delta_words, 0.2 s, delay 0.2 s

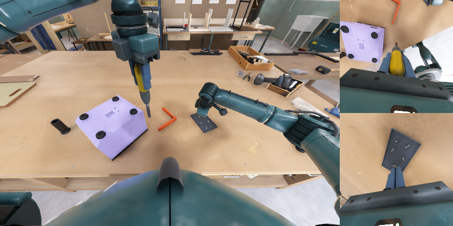R 183 456 431, 15 93 33, -44 36 -82, 2. L -79 176 291, 0 100 0, 76 -1 -65, 30. Base. Head 0 46. Camera 539, 0 72 69, 100 0 0

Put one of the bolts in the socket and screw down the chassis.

R left 34 up 27 near 18 tipaway 12 ccw 22 tipright 11 close 1 L right 2 up 1 tipaway 0 close 29 B500500500 E500499
